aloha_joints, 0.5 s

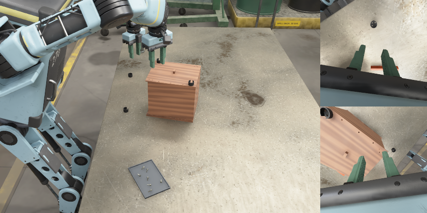R joints 134 -3 -119 83 -58 67 123, 457 57 266, 0 0 -100, -78 -62 0, 38. L joints 85 80 -86 128 -105 78 10, 337 365 140, 0 0 -100, 63 77 0, 36. Torso joints 471. Base. Camera 494 -1042 881, -2 80 -60, 100 2 0
[1.483, 1.391, -1.493, 2.233, -1.826, 1.365, 0.176, 0.33, 2.337, -0.052, -2.079, 1.441, -1.005, 1.166, 2.153, 0.35, 0.471, 0.000, 0.000, 0.000]

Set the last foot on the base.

[1.369, 1.445, -1.504, 2.255, -1.913, 1.272, 0.814, 0.37, 2.337, -0.052, -2.079, 1.441, -1.005, 1.166, 2.154, 0.35, 0.471, 0.000, 0.000, 0.000]
